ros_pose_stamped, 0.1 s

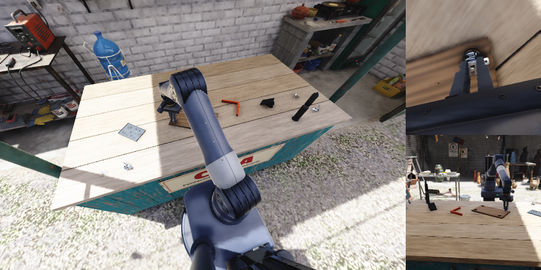R 630 130 805, -3 2 -100, 52 86 1, 13. Base. Camera 10 132 1469, 54 -18 -82, -31 -95 0
pose: {position: {x: 0.6296, y: 0.1302, z: 0.8051}, orientation: {x: -0.268, y: -0.963, z: -0.008, w: 0.018}}
gripper: {position: 0.0133}
base: {forward: 0.0000, left: 0.0000, turn_left: 0.000}

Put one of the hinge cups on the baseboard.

pose: {position: {x: 0.6305, y: 0.1308, z: 0.8032}, orientation: {x: -0.268, y: -0.963, z: -0.008, w: 0.018}}
gripper: {position: 0.0000}
